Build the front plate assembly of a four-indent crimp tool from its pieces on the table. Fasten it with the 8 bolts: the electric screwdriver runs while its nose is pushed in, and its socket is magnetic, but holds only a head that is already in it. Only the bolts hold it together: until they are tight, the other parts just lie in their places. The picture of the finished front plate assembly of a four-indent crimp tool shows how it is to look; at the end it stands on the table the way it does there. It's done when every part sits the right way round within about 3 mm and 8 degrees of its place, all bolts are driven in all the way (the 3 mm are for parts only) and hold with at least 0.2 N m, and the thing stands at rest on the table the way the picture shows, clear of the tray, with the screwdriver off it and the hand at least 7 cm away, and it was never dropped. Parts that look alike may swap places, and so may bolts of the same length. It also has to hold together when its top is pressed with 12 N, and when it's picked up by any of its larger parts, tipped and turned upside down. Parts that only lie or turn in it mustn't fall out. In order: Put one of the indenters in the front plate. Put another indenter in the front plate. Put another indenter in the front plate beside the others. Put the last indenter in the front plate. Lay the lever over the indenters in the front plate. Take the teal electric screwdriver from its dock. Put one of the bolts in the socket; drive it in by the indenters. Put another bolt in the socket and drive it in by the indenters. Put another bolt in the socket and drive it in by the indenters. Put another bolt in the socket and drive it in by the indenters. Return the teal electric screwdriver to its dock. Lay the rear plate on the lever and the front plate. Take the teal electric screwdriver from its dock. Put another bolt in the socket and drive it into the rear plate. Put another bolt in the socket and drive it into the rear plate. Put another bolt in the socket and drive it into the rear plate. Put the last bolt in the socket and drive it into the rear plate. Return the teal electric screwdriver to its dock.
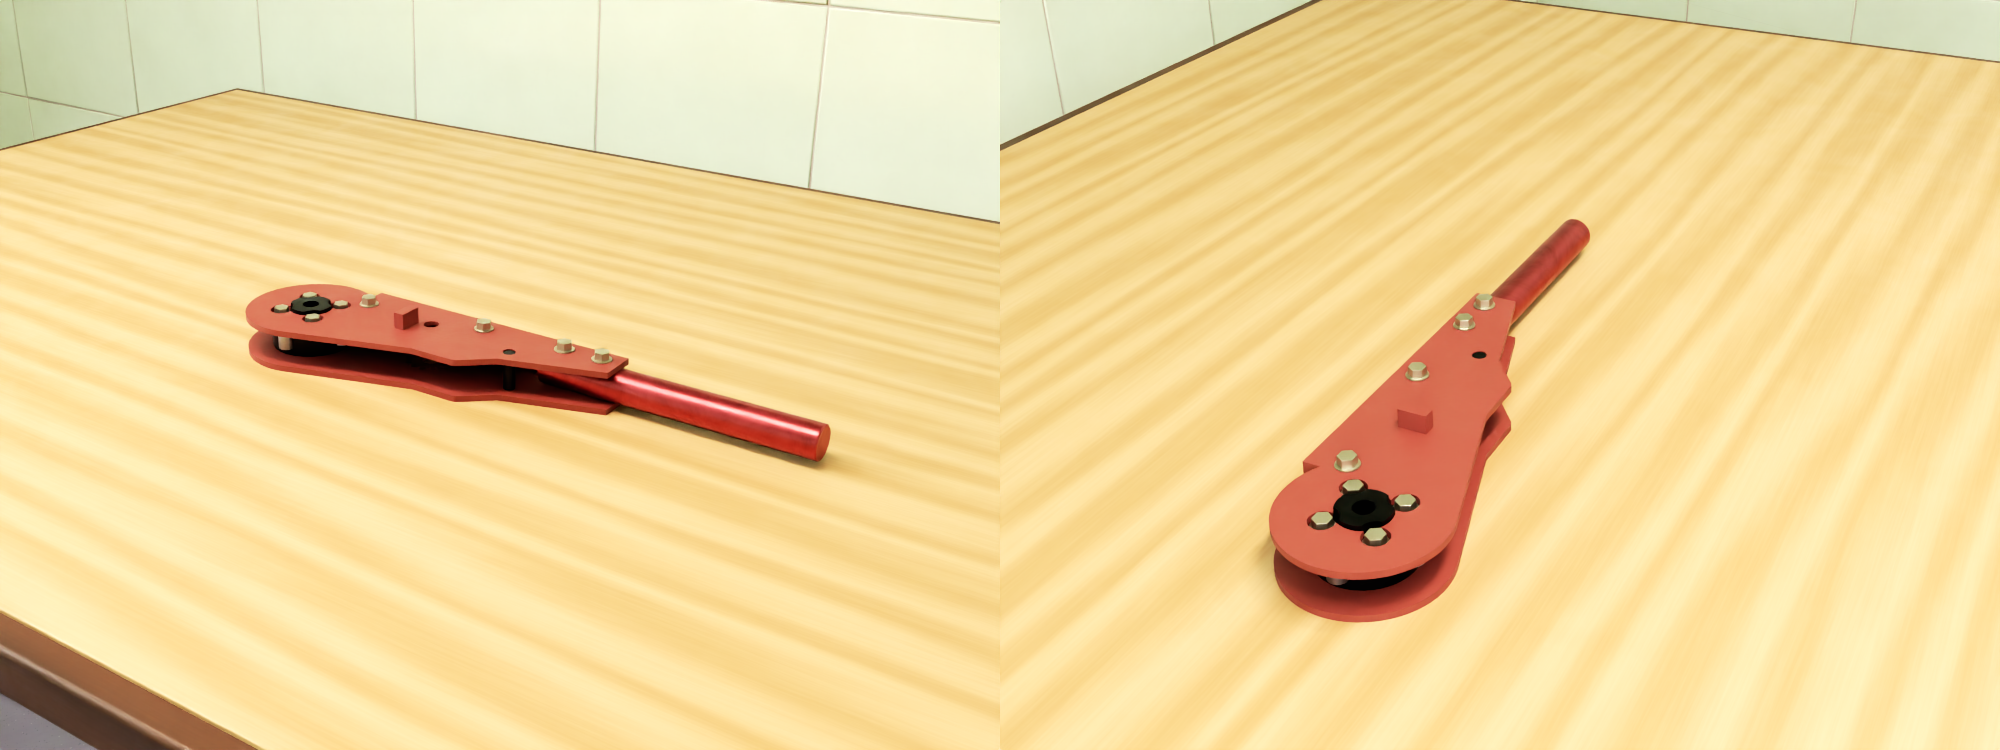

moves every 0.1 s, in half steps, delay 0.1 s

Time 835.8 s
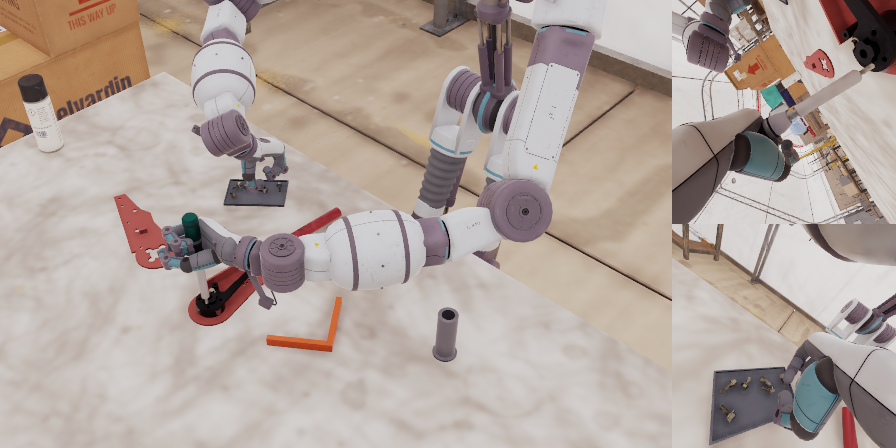C541 R452789619500600501567499574005t524540633i527576636m509554593e434708702 L408747516404500472528505404000t547423628i530448580m507450580e577738530

L502510499i502493494
L502508499
hold
L501500502
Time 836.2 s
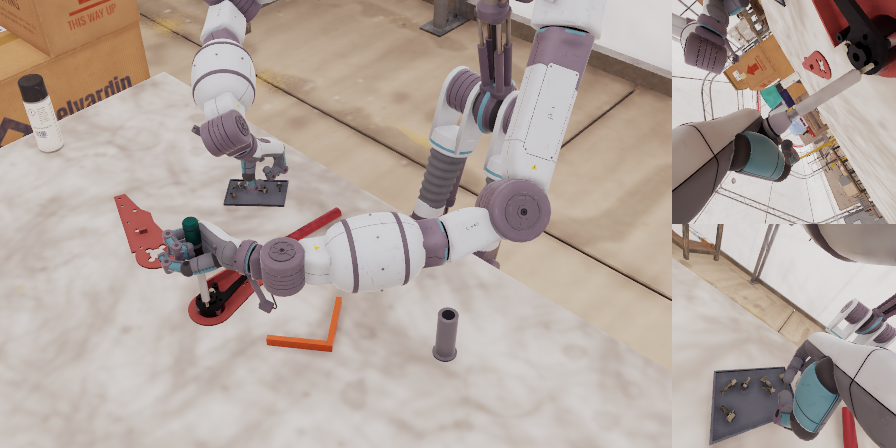C541 R452789619500600501567499574005t524540633i527576636m509554593e434708702 L409748516404500472528505404000t547423628i530448580m508450580e577738531

L501502502
hold
hold
hold
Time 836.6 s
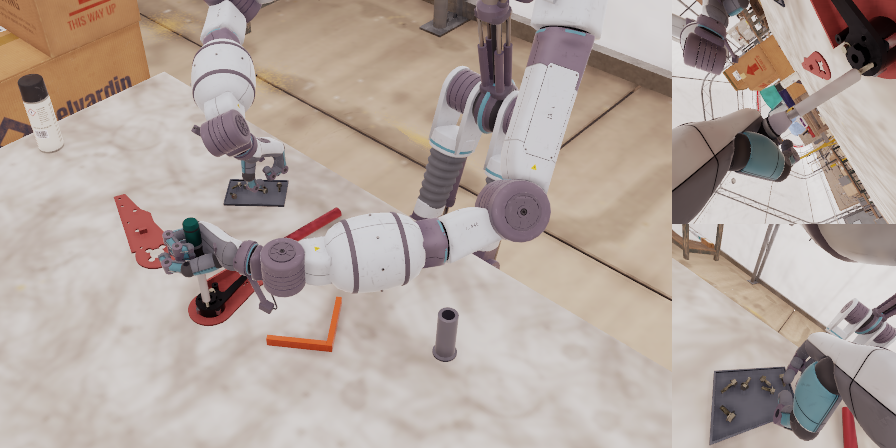C541 R452789619500600501567499574005t524540633i527576636m509554593e434708702 L409749516404500472528505404000t548423628i530448580m508450580e577739531

Li500492494
L500500500
L500502500m499500500
hold
hold
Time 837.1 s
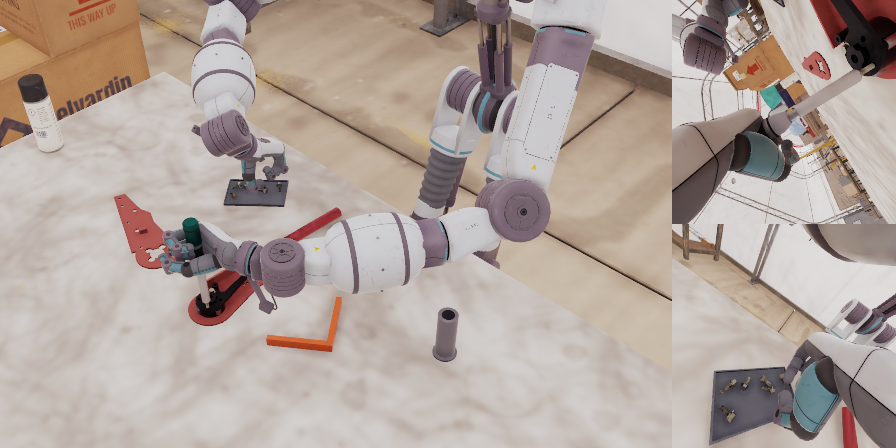C541 R452789619500600501567499574005t524540633i527576636m509554593e434708702 L409749516404500472528505404000t547423628i530448580m507450580e577739531

L500500500
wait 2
L501500502m501500499
L501502502
L500504500i502493494
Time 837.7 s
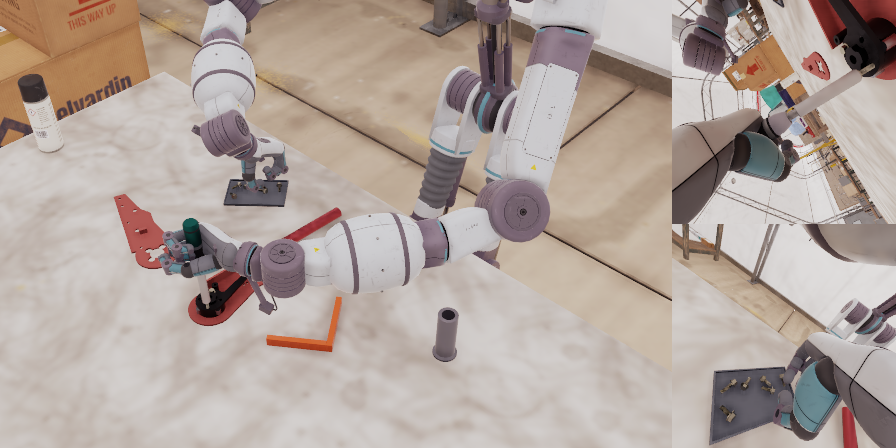C541 R452789619500600501567499574005t524540633i527576636m509554593e434708702 L409750516404500472528505404000t547423628i530448580m507450580e577739531

L499504498
L499504498
L500506500
L501508502
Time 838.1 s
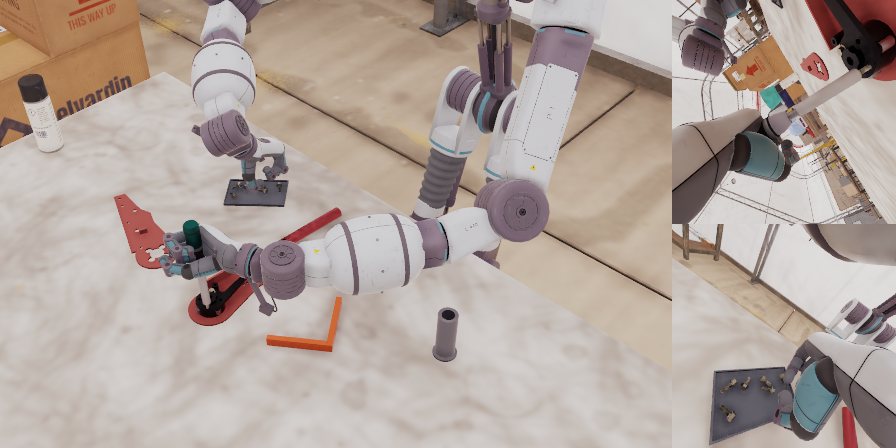C541 R452789619500600501567499574005t524540633i527576636m509554593e434708702 L408751516404500472528505404000t547423628i530448580m508450580e576739532

L501508502
L500504500
L500502500
L500502500i500492494
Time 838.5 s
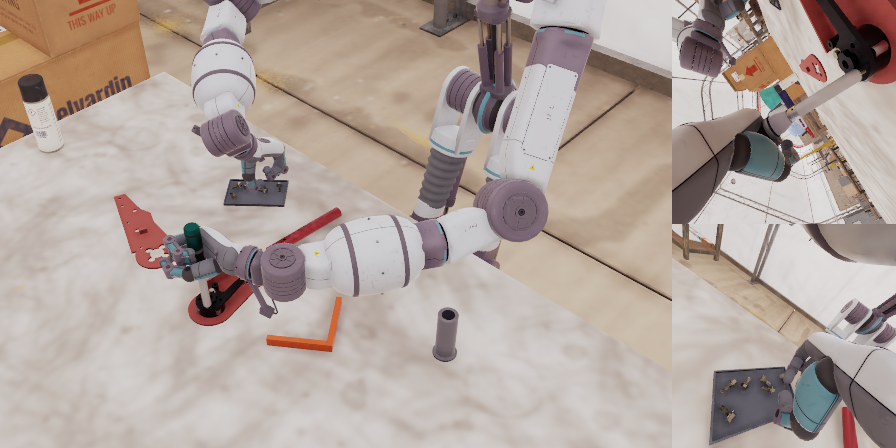C541 R452789619500600501567499574005t524540633i527576636m509554593e434708702 L409752516404500472528505404000t547423628i530448580m508450580e576740532

hold
L500502500
Lm499500499
hold
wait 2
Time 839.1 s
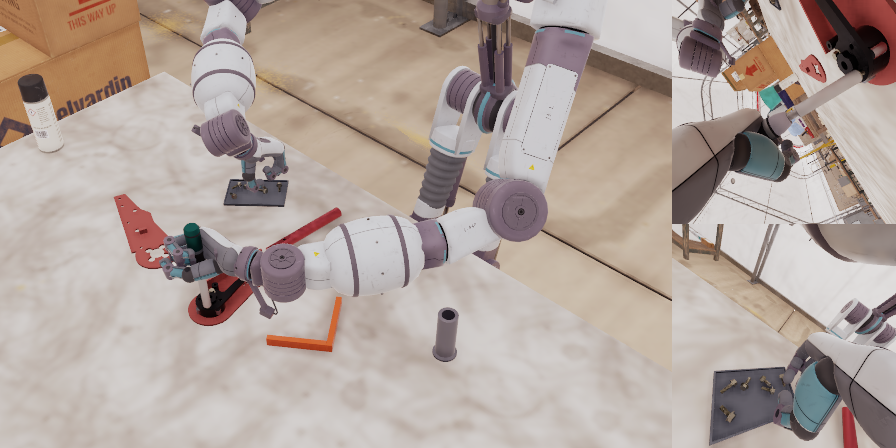C541 R452789619500600501567499574005t524540633i527576636m509554593e434708702 L409753516404500472528505404000t547423628i529448580m507450580e576740533

Lm500499499
R500500500 Li502493494
hold
Lm501500499
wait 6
L500504500501500502500
L500506500500500504500
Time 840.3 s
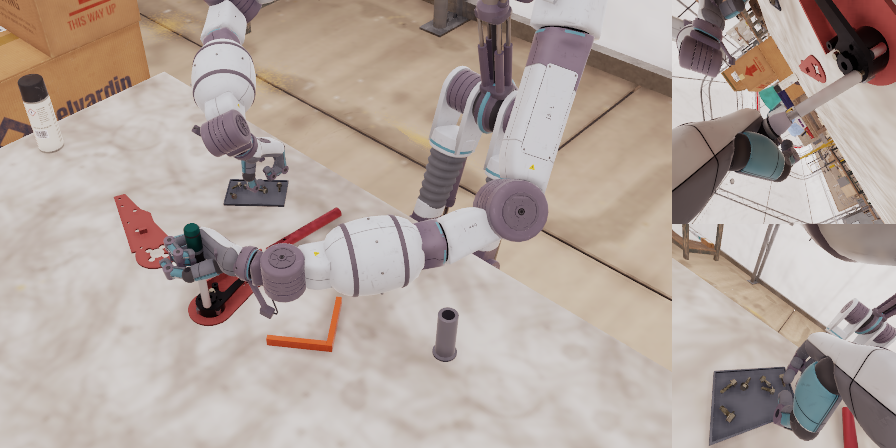C541 R452789619500600501567499574005t524540633i527576636m509554593e434708702 L408753516404500472528505404000t547423628i530448580m508450580e576739532

L501508502
L501508502
L502508499i501492494
L501508497
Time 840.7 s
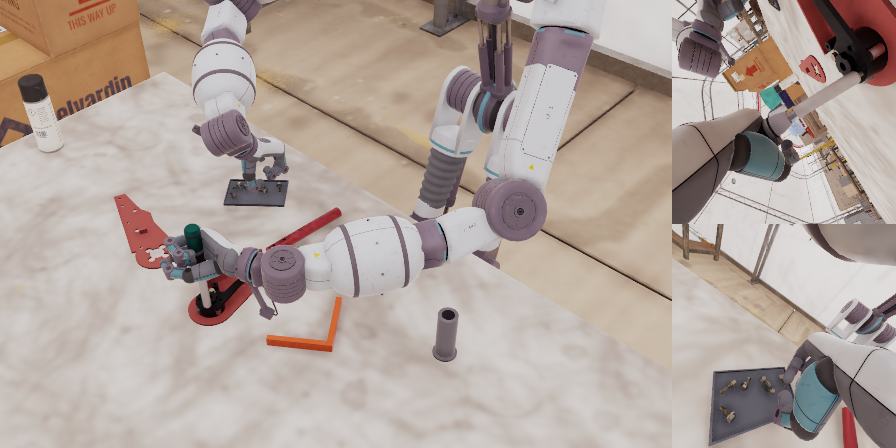C541 R452789620500600501567499574005t524540633i527576636m509554593e434708702 L409753516404500473527505404000t547423628i530449580m508450580e576740533

L499508498
hold
Lm499500499
L502506499
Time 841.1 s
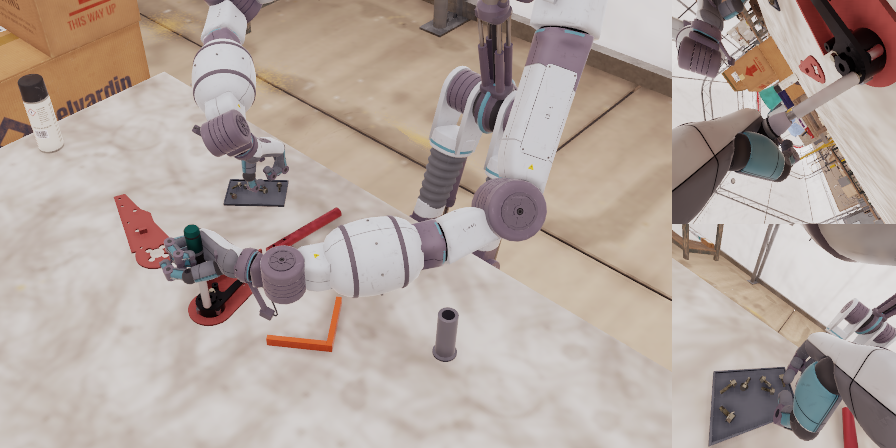C541 R452789620500600501567499574005t524540633i527576636m509554593e434708702 L408754516404500473527505404000t547423628i530448580m508450580e575740533

hold
hold
L500506500
hold
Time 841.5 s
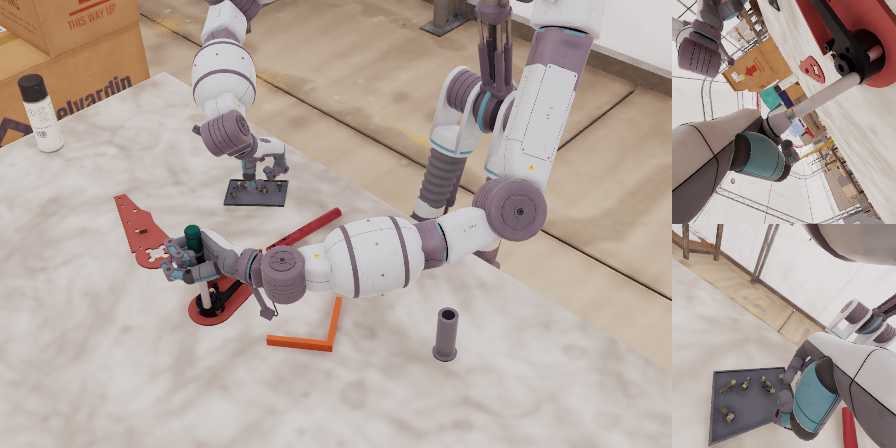C541 R452789619500600501567499574005t524540633i527576636m509554593e434708702 L409754516404500473527505404000t547423628i530448580m507450580e576740533

L500508500m501500500
hold
hold
hold
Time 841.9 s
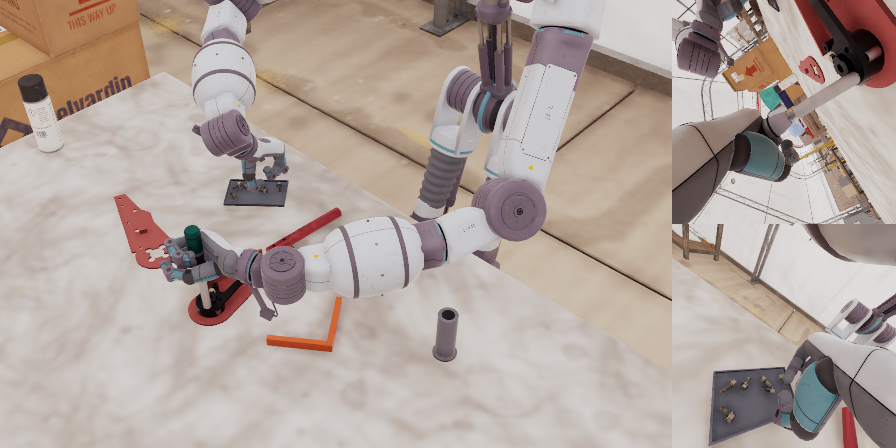C541 R452789619500600501567499574005t524540633i527576636m509554593e434708702 L408754516404500473527505404000t547423628i530448580m508450580e575740533

L500508500
Lm500500499
hold
hold
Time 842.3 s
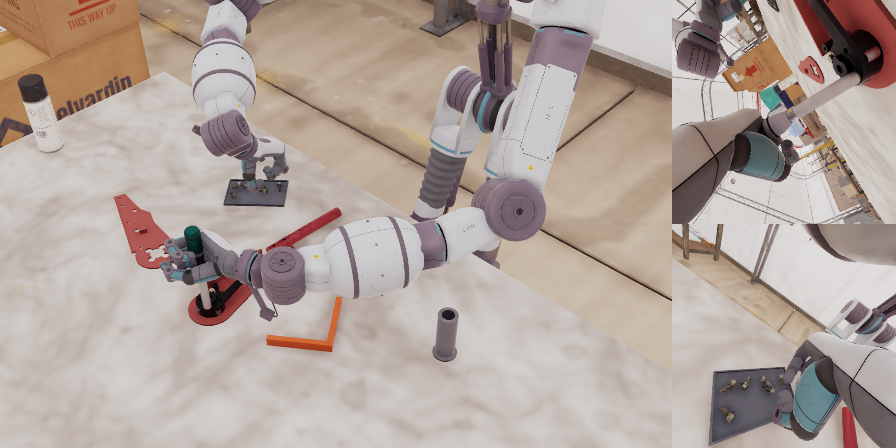C541 R452789619500600501567499574005t524540633i527576636m509554593e434708702 L408754516404500473527505404000t547423628i530448580m508450580e575740534

L501508497
hold
hold
L500506500
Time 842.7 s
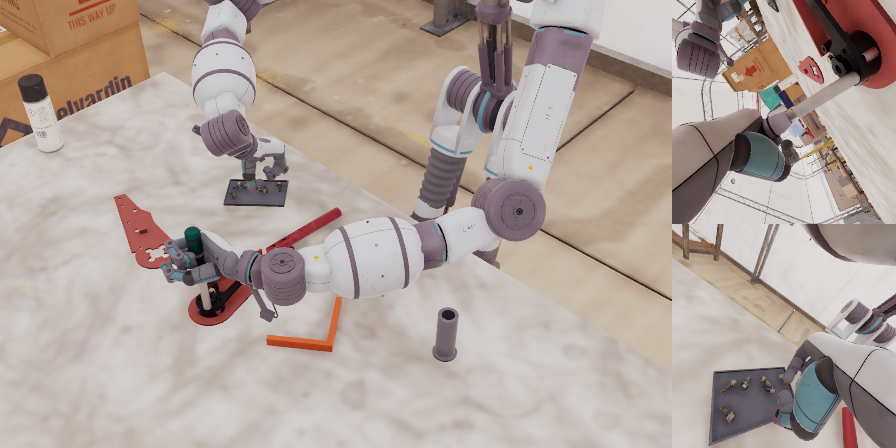C541 R452789619500600501567499574005t524540633i527576636m509554593e434708702 L409755516404500473527505404000t547423628i530448580m508450580e575740534

hold
hold
Li501492494
L500508500
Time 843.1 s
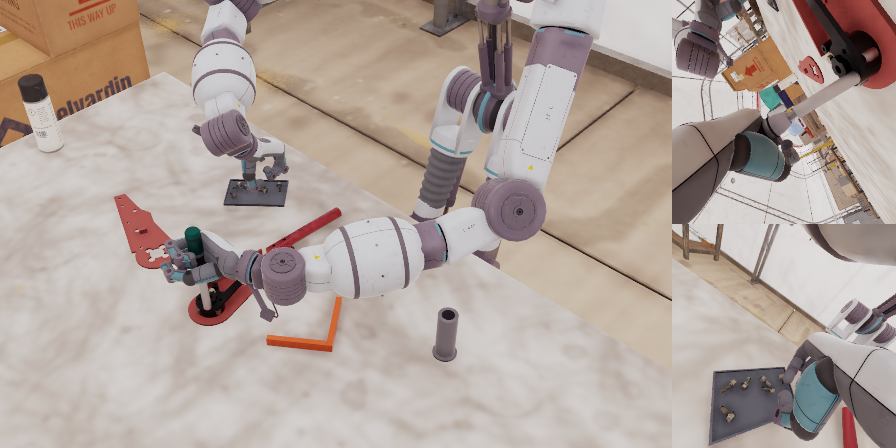C541 R452789619500600501567499574005t524540633i527576636m509554593e434708702 L409755516404500472528505404000t547423628i530448580m508450580e575740534

hold
hold
hold
L500508500
hold
hold
Lm500499498
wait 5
L502506499m499500499
L502502499
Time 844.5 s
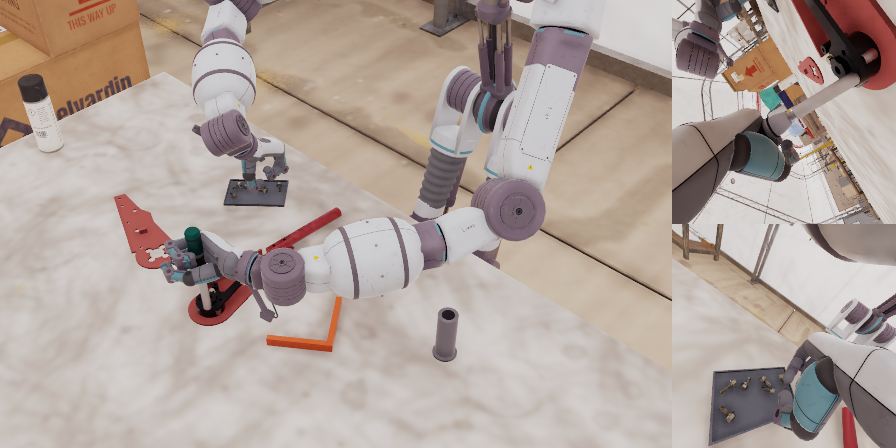C541 R452789619500600501567499574005t524540633i527576636m509554593e434708702 L408755516404500473527505404000t547423628i530448580m508450580e575740534

L500500500
L499498498m500500499
L499500498498500501500
L502500499
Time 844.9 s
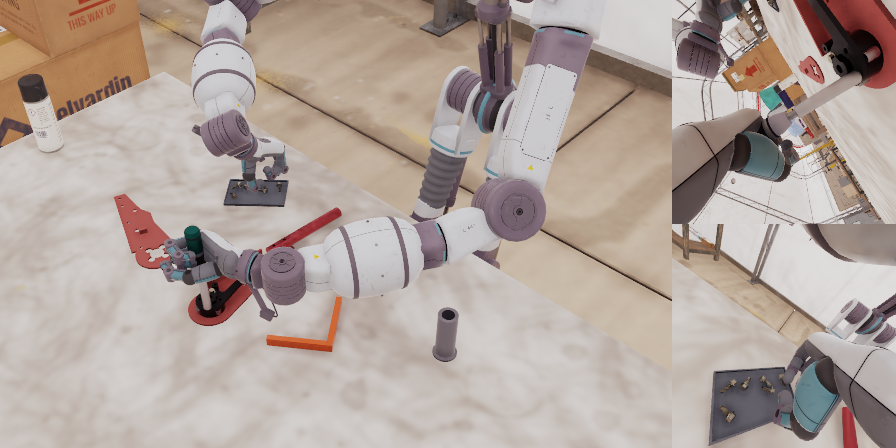C541 R452789619500600501567499574005t524540633i527576636m509554593e434708702 L408754516404500473527505404000t547423628i530448580m507450580e575740534

L502502499
L502506499m501500499
L500508500500498504500
L500512500
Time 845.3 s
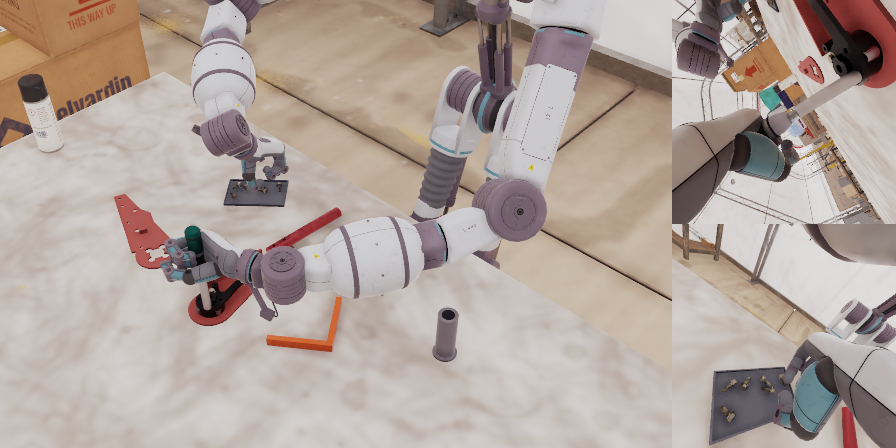C541 R452789619500600501567499574005t524540633i527576636m509554593e434708702 L409754516404499472528505404000t547423628i530448580m508450580e575740534

L500512500499500503500
hold
L500510500i502492495
hold
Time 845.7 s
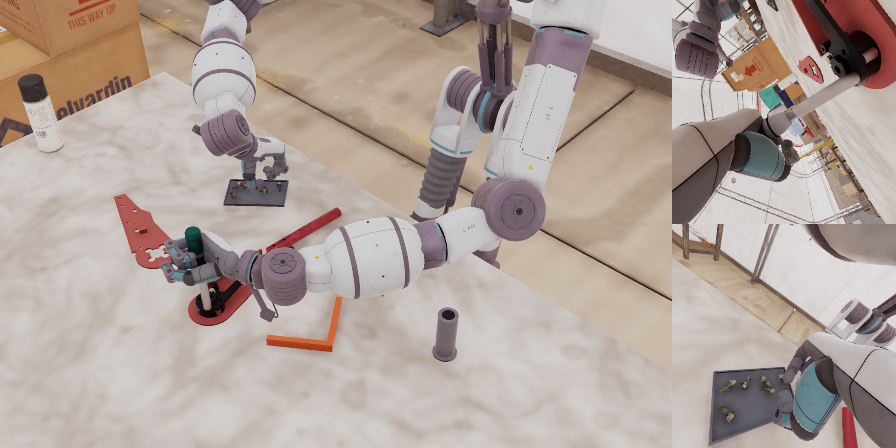C541 R452789619500600501567499574005t524540633i527576636m509554593e434708702 L409755516404499472528505404000t547423628i530449580m508450580e575741534

L500508500
hold
Lm499500500
hold
hold
hold
hold
hold
Li501492494
Lm501500499
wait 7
Lm500500498
hold
hold
Lm499500499
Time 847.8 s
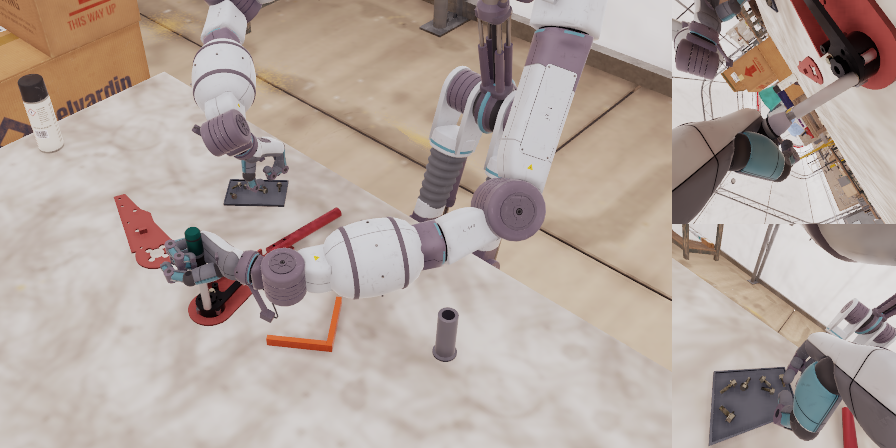C541 R452789619500600501567499574005t524540633i527576636m509554593e434708702 L409755516404500472528505404000t547423628i530448580m508450580e575741534

hold
hold
hold
hold
hold
hold
Lm501500499
hold
hold
hold
hold
hold
hold
hold
hold
hold
Lm499500500
hold
hold
hold
hold
hold
Lm501500499
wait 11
Lm499499499
hold
hold
hold
hold
Lm500500499
hold
hold
Lm501500499
hold
hold
hold
hold
hold
hold
hold
hold
Lm500501498
hold
hold
hold
hold
Lm499500499
hold
hold
Lm500499500
hold
hold
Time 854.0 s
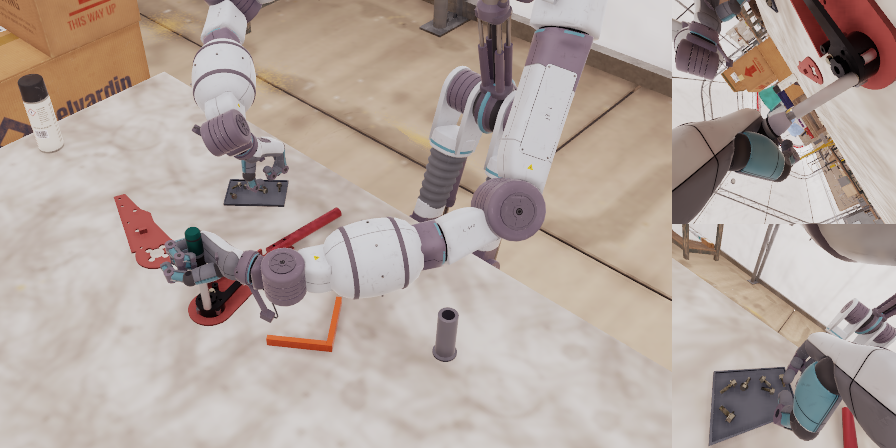C541 R452789619500600501567499574005t524540633i527576636m509554593e434708702 L409755516404500472528505404000t547423628i530448580m507450580e575740534

hold
hold
hold
Lm501500499
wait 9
R497506503 L500504500m499500499
R493512509500502500500 L500500500
R489520517500504500500 L500494500
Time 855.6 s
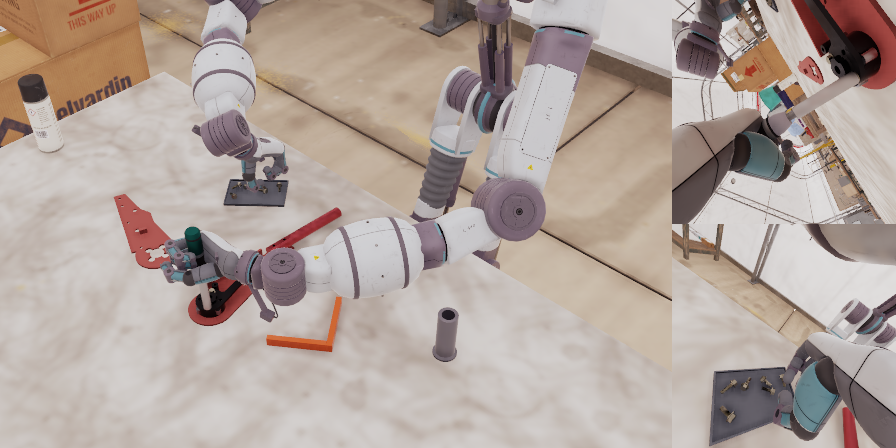C541 R451790620500600501568499574005t524540633i527576636m509554593e434708702 L408755516404500472528505404000t547423628i530448580m507450580e575740534

R488524519500504500500 L500490500
R491528516 L500482500
R497526510500502500500 L500470500
R500524504 L500464500
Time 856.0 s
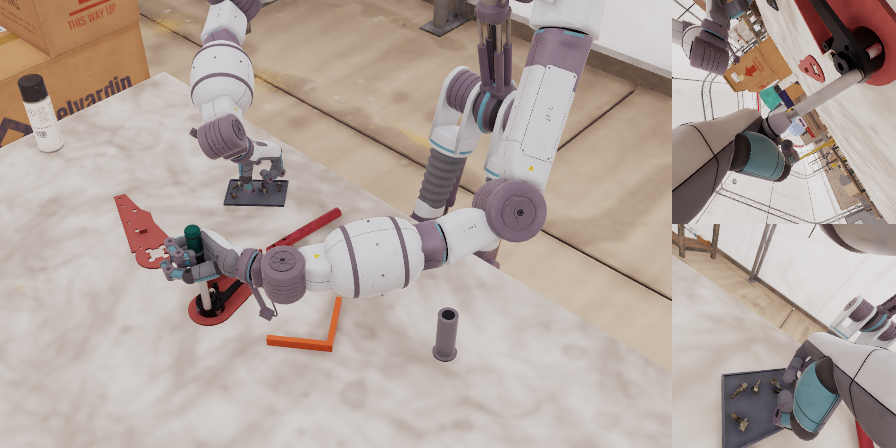C541 R449795623500600501569499572005t524540633i527576636m509554593e434708705 L408751516404498472528505404000t547423628i530448580m507450580e576740533

R501520502 L500474500
R500516500 L501488502m501500499
L500492500
hold
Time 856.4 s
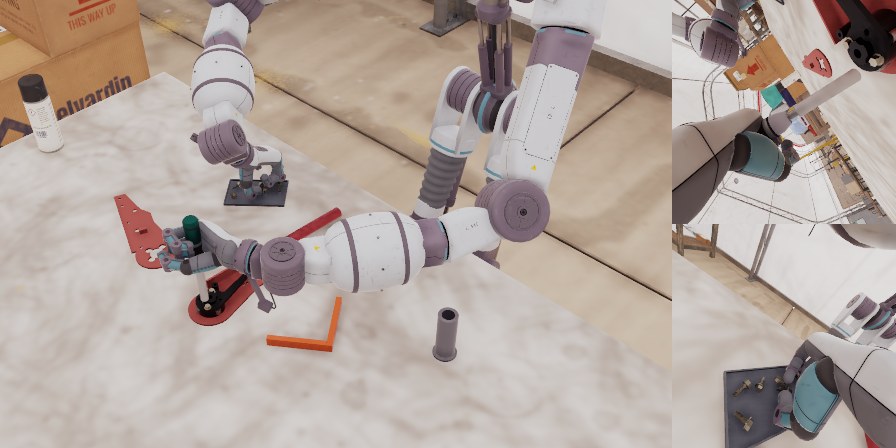C541 R449798623500600501569499572005t524540633i527576636m509554593e435709704 L408747516404497472528505404000t547423628i530448580m508450580e577739531

hold
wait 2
R503502501
R501504502
R501506502
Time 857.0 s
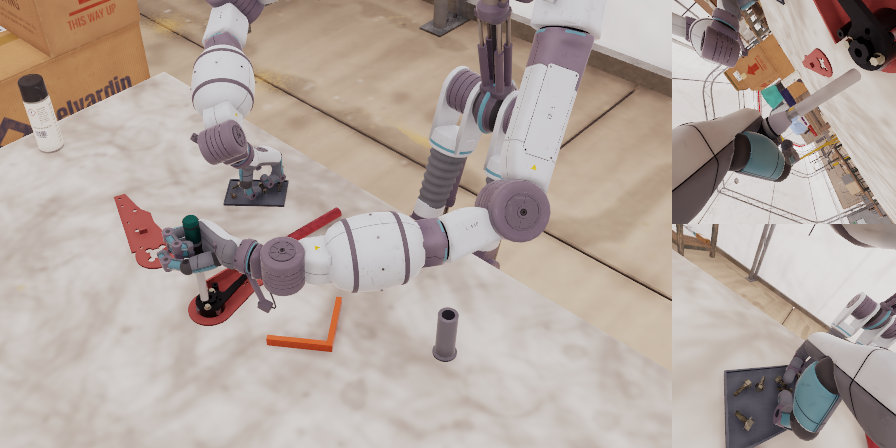C541 R449798623500600501569499572005t524540633i527576636m509554593e435710704 L408747516404497472528505404000t547423628i530448580m508450580e577739531

R500508500 Lm499499499
R500508500
R500500500 L500498500
hold
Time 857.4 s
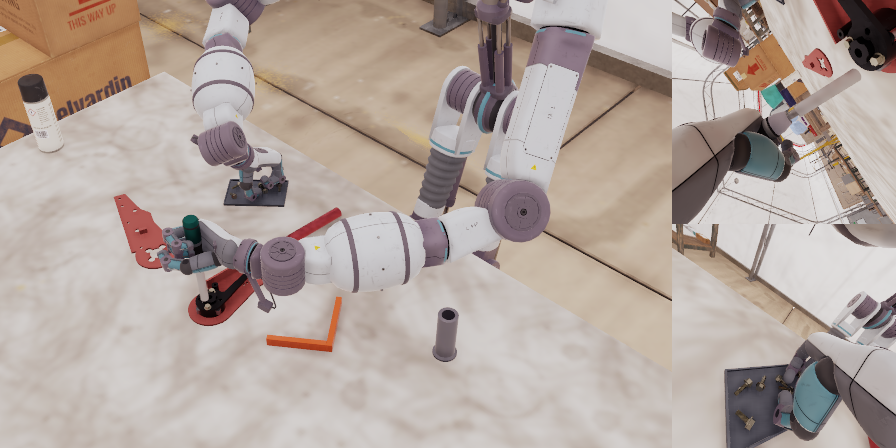C541 R449799623500600501569499572005t524540633i527576635m509554593e435710704 L409747516404497472528505404000t547423628i530448580m507450580e577739531

L500500500m500500499
hold
hold
hold
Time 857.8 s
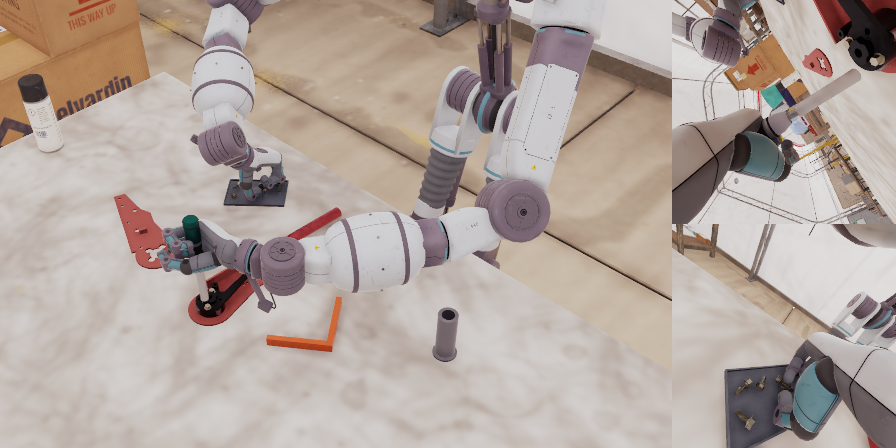C541 R449799623500600501569499572005t524540633i527576636m509554593e435710704 L409747516404497472528505404000t547423628i530448580m507450580e577739531

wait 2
Rt500503501i500497500
Rt500501500i500498499m500500499
Rt500503499i500496498m500500497 Lm501500499
Rt500505498i501495498m500499496
Ri501495498m500499496
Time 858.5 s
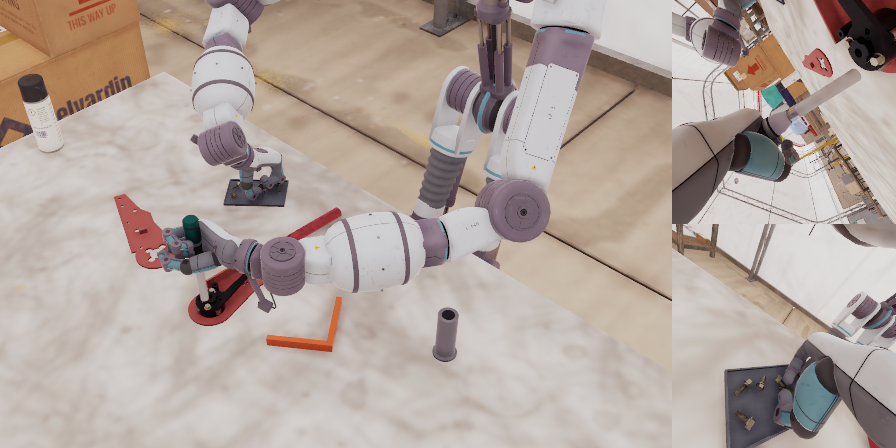C541 R449799623500600501569499572001t524542632i527573634m509554591e435710704 L409747516404497472528505404000t547423628i530448580m508450580e577739531

Rt500504499m500500496
R501502502t500502500i500498500m500500496
Rt500502499i500497499m500500496
Rm500500496 Lm499499499
